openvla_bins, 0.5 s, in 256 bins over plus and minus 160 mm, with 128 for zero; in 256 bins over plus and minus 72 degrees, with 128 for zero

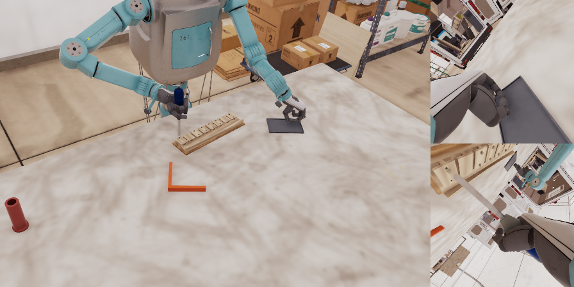R -121 -101 1491, 27 64 -72, 96 -15 23, 0, tips 36 63 103, 20 35 71, 5 34 71. L 333 -92 1782, -6 77 64, -99 4 -15, 0, tips 18 -40 106, 19 -53 108, 7 -44 70. Base. Camera 1060, 6 -77 -64

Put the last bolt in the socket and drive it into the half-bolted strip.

128 128 128 128 128 128 0 128 128 128 127 128 128 129 128 128 120 115 134 124 130 131 1 128 128 128 128 128 128 128 128 128 128 128 128
